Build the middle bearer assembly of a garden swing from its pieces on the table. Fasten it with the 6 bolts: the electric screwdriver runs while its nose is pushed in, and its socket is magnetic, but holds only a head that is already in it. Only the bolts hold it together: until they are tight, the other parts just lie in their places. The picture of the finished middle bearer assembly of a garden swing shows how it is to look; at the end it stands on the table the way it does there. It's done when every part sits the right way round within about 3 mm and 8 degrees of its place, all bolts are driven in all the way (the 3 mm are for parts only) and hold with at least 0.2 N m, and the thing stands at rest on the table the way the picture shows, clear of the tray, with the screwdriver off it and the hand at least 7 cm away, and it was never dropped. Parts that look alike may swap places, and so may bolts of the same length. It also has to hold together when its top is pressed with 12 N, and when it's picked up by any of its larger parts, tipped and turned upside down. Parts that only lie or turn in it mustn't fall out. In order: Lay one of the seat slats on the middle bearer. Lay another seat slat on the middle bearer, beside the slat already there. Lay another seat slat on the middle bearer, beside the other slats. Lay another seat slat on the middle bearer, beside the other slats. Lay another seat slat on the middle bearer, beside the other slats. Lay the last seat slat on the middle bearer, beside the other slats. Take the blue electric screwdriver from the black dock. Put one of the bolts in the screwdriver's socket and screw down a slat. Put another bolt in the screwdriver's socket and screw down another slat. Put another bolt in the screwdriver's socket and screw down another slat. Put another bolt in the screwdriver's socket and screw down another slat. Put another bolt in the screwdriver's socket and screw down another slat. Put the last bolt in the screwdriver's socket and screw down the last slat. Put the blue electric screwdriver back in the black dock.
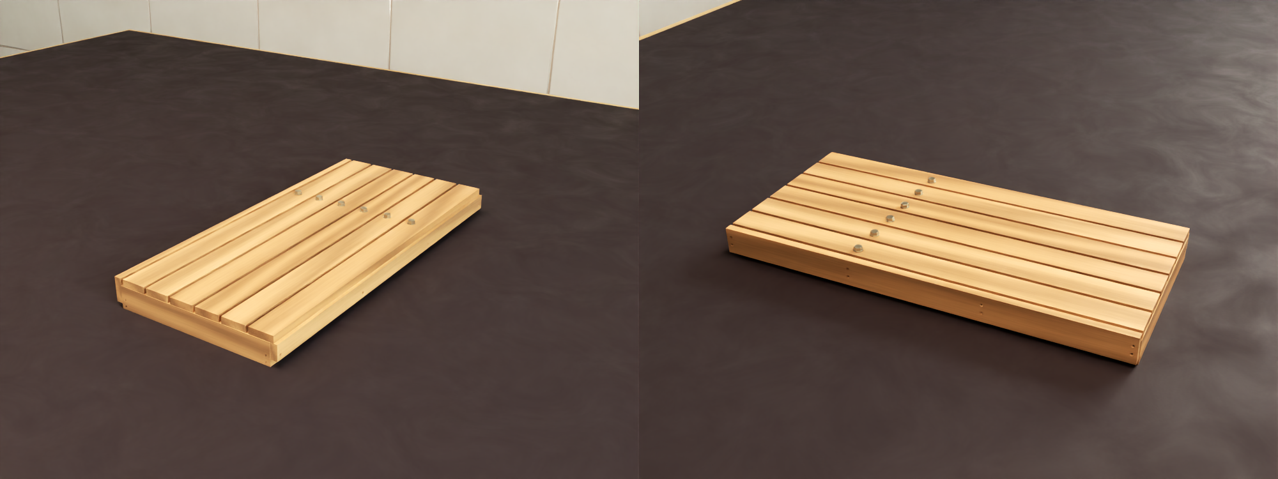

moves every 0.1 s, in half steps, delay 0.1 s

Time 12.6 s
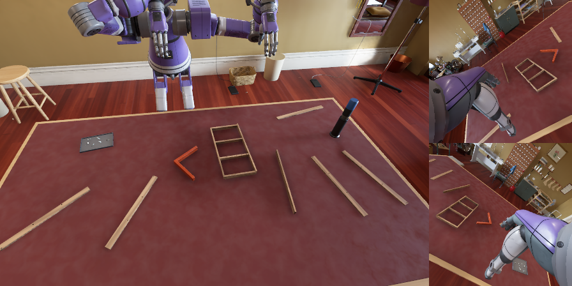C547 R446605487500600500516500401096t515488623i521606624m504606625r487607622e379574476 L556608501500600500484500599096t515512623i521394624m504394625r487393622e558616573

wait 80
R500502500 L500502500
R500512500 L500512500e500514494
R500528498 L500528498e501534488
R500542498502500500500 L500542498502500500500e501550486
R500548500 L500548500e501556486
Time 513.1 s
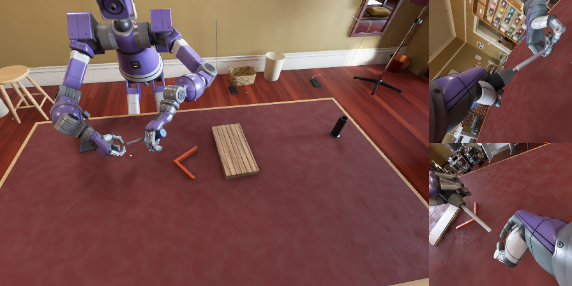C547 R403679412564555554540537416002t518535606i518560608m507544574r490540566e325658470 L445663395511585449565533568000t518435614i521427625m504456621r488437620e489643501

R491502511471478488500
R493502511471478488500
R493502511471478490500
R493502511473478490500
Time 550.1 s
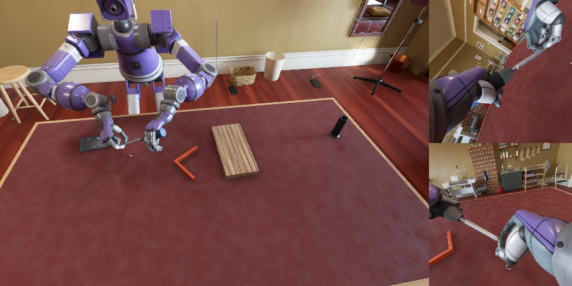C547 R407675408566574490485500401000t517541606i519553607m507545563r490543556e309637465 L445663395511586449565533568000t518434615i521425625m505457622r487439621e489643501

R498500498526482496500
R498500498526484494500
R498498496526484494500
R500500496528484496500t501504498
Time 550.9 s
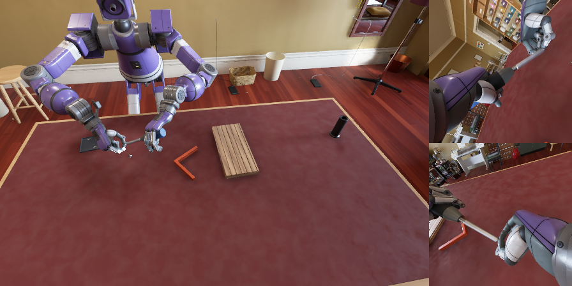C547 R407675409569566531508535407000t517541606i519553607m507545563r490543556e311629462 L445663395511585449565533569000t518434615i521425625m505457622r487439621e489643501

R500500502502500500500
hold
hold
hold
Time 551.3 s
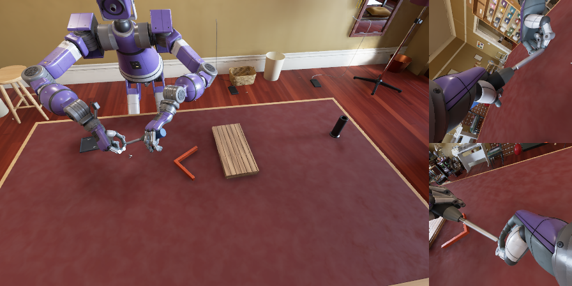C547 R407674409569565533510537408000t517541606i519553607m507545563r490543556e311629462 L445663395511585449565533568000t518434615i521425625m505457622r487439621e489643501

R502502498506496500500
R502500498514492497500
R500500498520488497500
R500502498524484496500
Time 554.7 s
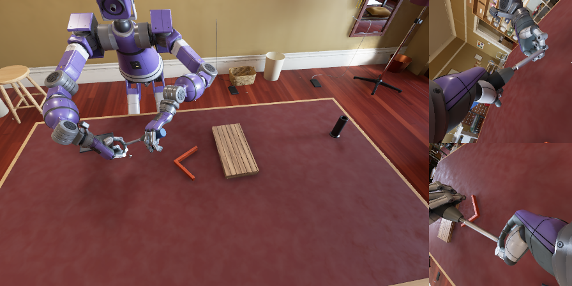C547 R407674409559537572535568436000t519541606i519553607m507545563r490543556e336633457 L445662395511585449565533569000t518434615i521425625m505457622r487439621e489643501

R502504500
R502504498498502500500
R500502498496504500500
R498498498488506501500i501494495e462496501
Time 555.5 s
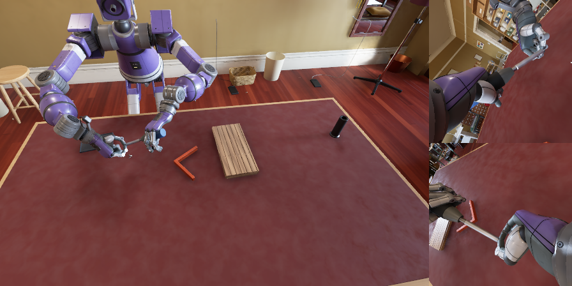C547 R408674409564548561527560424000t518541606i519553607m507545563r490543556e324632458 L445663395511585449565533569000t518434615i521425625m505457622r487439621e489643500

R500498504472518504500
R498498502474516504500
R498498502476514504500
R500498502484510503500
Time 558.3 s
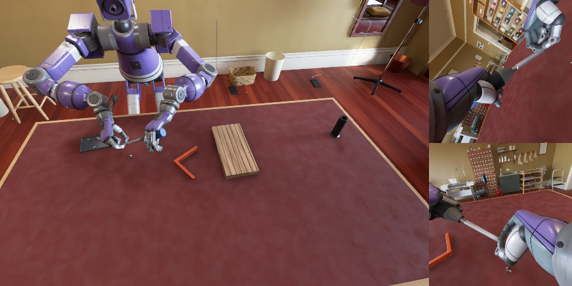C547 R408674408565574485482495402000t518541606i519553607m507545563r490543556e309633463 L445663395511585449565533569000t518434615i521425625m505457622r487439621e489643501

Lm501507496
hold
Lm501506497
Lm501505498
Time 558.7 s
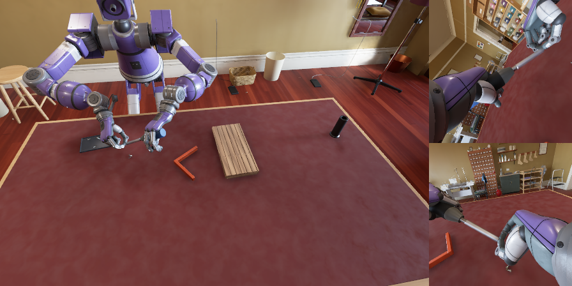C547 R407674408565574485482495402000t518541606i519553607m507545563r490543556e309633464 L445663395511585449565533569000t518434615i522425625m504457621r487439621e489643501

Lm501504498
R500502500t500503499i501494496 Lm501505498
Rt500501499i501498498
Rt500499500i500501500 Lm501507496
Li499509500m500509495
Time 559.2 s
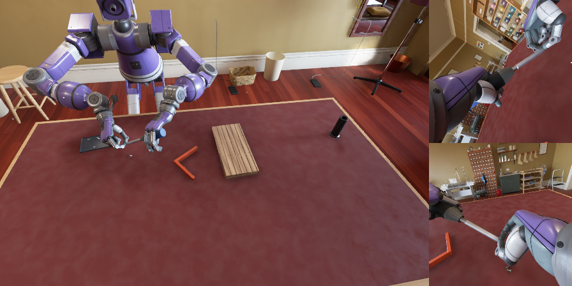C547 R407675408565574485482495402000t518541606i519553607m507545563r490543556e309634464 L445663395511585449565533569000t519434615i522426625m505456622r487439621e489643501

Rt500498500i500502500 Lm500508495
Rt500497500i499503500 Lm501506497
Rt500497500 Li500512498
Ri500502500m500499502r500499502
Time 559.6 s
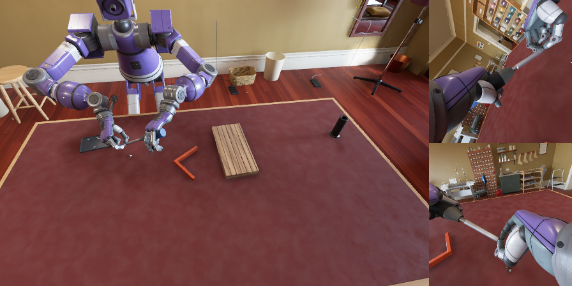C547 R407675408565574485482495402000t518538606i519556607m507545563r490543556e309634464 L445663395511585449565533569000t519434615i521424625m504457621r487439621e489643501

Ri500502500m500499505r500499505 Li500511499m501504498
R494504500t500499501i500502501m500498507r500499505 Li500508499
R488508503m500499507r500499506
R486508503m500500506r500499505 Li500509499
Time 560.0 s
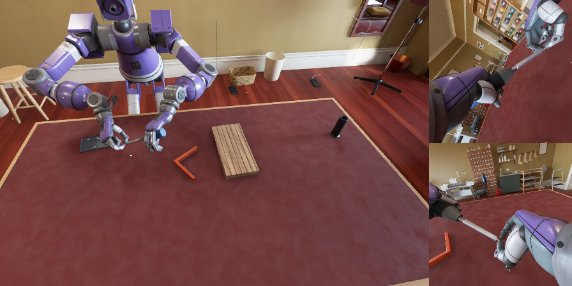C547 R406675408565574485482495402000t518536606i519558608m507543569r490542561e309634464 L445663395511585449565533569000t518434615i521425625m504457621r487439621e489643501

R486506503t500499500r500499504
R490504503
hold
hold
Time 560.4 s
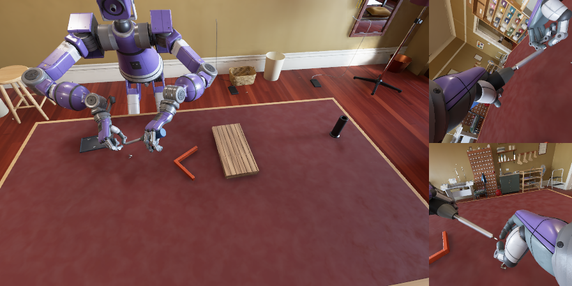C547 R404677409565574485482495402001t518535606i519559608m507543574r490540566e306634465 L445663395511585449565533569000t518434615i521425625m504457621r487439621e489643501

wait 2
R500500500 Lm501505498
hold
Lm501507497
R496500502t500499500i500501500 Lm499510494
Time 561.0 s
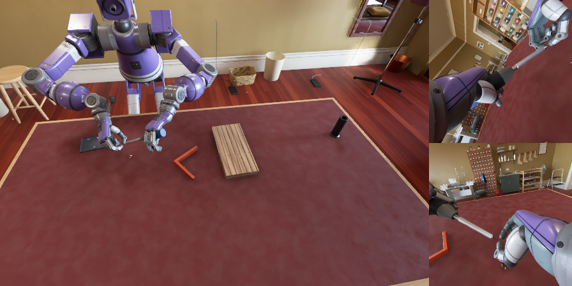C547 R404677408565574485482495402001t518535606i519559608m507544574r490540566e306634465 L445663395511585449565533569000t521434615i522426625m506455622r487439621e489643501

R486502507
R473502514 L504496502m501507497
R453498520498498504500e459486519 L514492501500500498500m500505498
R437492521499496510500 L530486502502498494500
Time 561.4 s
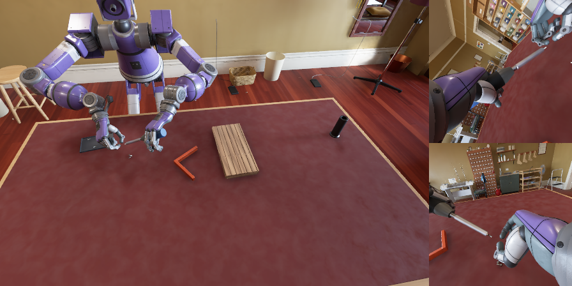C547 R400677411565574485482495402002t518535606i519560608m507544574r490540566e303635467 L446662395511585449565532568000t519434615i521425625m504457622r487439621e490643501

R427484519499494520500 L553486506503494488500m501507496
R421482518500490528500 L569488511503492484500m500509495
R419478518500488530500e450448528 L581486514504490480500
R415476518502488532500 L589482515504488476500t502472478m501506497
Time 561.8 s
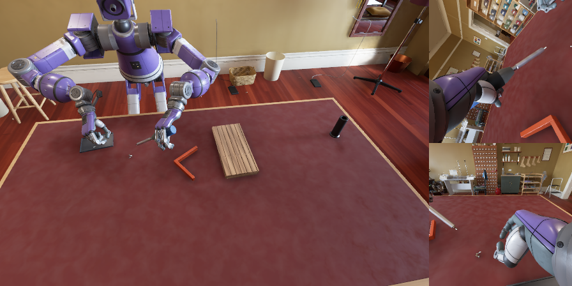C547 R383674415553584487489492401002t518535606i519560608m507544574r490540566e292627473 L459660397522584451565525572000t519434615i522425625m504458621r487439621e493640503

R413476517502488532500 L594484517504488474500
R413474515502488532500 L594482517502490474500e524470524
R411476517504486532500 L594482517502490474500t503471477m501505498
R413478518504486532500 L589480515502488474500
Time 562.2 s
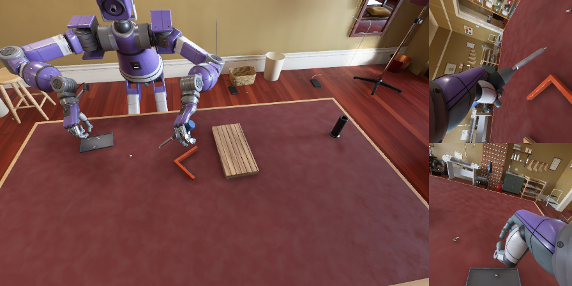C547 R363669419532594492500492400002t518534606i519560608m507544574r490540566e281618481 L481656401543579455562510578000t518435616i521425625m504457621r487439621e499635508

R411482517504486532500 L589486515504488474500
R417484512504488530500 L587488514502490476500m501507496
R429484511506488526500 L589488513500490476500
R443484512506490522500 L591486515500490474500t503471476
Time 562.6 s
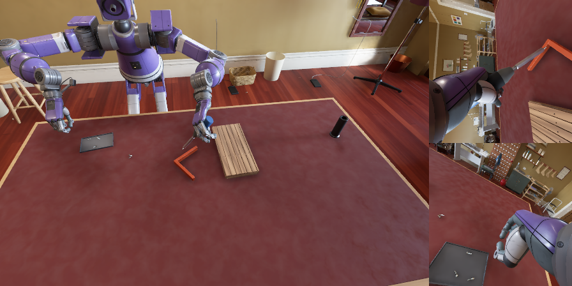C547 R343665423511599497511496401002t518534606i519560608m507544574r490540566e274614491 L501653404561569461556497583000t518435616i521425625m504457622r487439621e502631512

R461490509503494516500 L590484517500490474500
R476494504501496512500 L590484517500490474500
L587486516500490474500t503472477e509486515
L589486513500490474500
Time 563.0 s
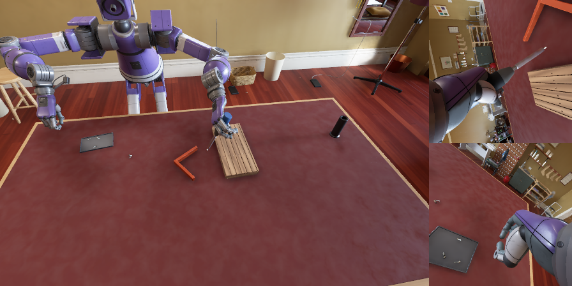C547 R335663424500600499516499401002t518534606i519560608m507544574r490540566e271613495 L522650407576555466548486586000t518434615i521425625m505457621r487439621e504629516

R500500500 L587486514500492474500
L587488516500492474500
L585488516498492476500
L577492514498492478500
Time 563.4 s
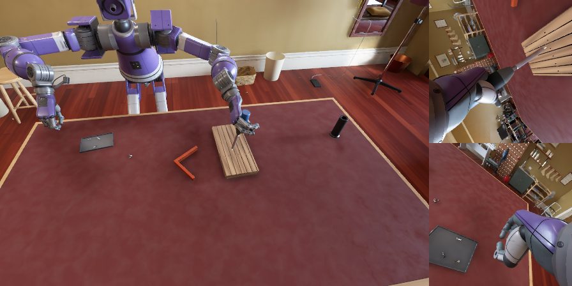C547 R335663424500600499516499401002t518534606i519560608m507544574r490540566e271612495 L543646411588538471539478590000t518434615i521425625m505457621r487439621e506627518

L557504510499494484500
L534516505499498490500
L516520503
L504518504
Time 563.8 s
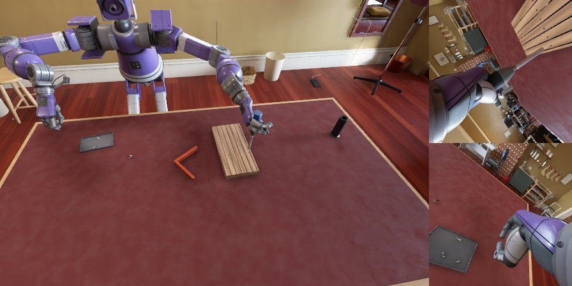C547 R335663424500600499516499401002t518534606i519560608m507544574r490540566e271612495 L554647413593527474533474591000t518434615i521425625m505457621r487439621e506628519

L500510502
hold
L498498500
hold
hold
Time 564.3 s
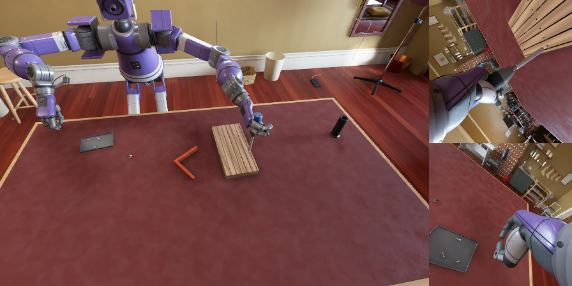C547 R335663424500600499516499401002t518534606i519560608m507544574r490540566e271612495 L555649413593527474533475591000t518434615i521425625m505457621r487439621e506629519

hold
hold
hold
hold
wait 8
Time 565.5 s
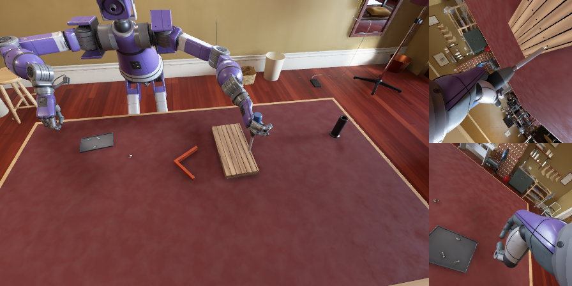C547 R335663424500600499516499401002t518534606i519560608m507544574r490540566e271612495 L555649413593527474533475591000t518434615i521425625m505457621r487439621e506629519

hold
L500502500
L500504500
L500504502
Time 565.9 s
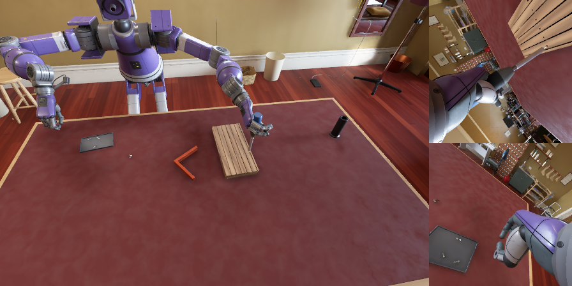C547 R335663424500600499516499401002t518534606i519560608m507544574r490540566e271612495 L555650413593527474533475591000t518434615i521425625m505457621r487439621e506629519

L500504502
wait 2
L498502500
L498504500
hold
